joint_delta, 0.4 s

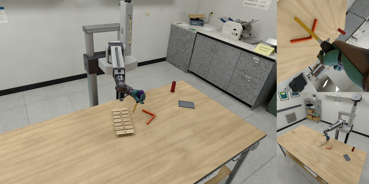R joints 22 78 41 62 -79 161, 641 -31 946, 87 40 -29, -49 76 -43, 0, tips 35 65 102, 19 31 74, 5 29 74, -9 26 68, -20 28 66. Torso joints 675. Base. Camera 1591 -749 1815, -69 47 -55, 53 85 6

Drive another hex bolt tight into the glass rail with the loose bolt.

R598497555562406495500t498504497i502499496m500500500r500500497l502501486
